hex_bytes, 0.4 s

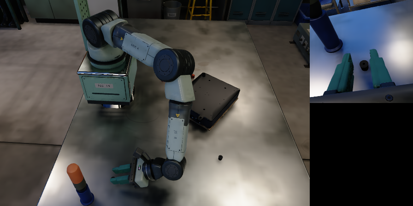R -144 789 420, -91 40 6, 7 0 100, 30. Camera 831, 0 71 71, 100 1 0

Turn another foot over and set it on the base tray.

7C9800829800800800AE4
